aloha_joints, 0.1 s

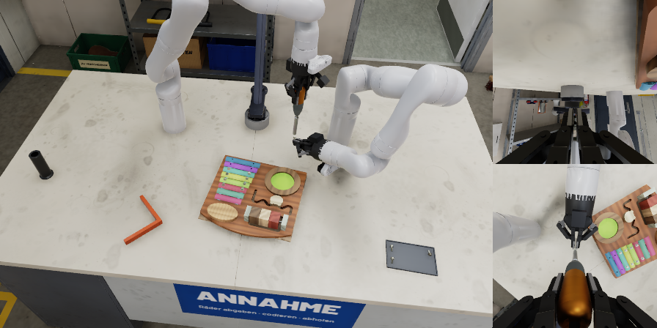R joints 47 35 -55 76 29 82 -50, 169 150 288, 1 2 -100, 77 -64 -1, 34. L joints -21 57 -20 128 -28 54 -14, 186 168 88, -64 -64 -42, 70 -71 0, 4. Camera 1191 87 1103, -65 -7 -75, -11 99 0
[-0.367, 0.991, -0.345, 2.232, -0.486, 0.939, -0.253, 0.04, 0.822, 0.612, -0.953, 1.330, 0.499, 1.430, -0.875, 0.40]

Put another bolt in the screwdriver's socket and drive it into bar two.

[-0.367, 0.990, -0.345, 2.232, -0.486, 0.939, -0.253, 0.00, 0.823, 0.620, -0.947, 1.344, 0.506, 1.409, -0.878, 0.00]
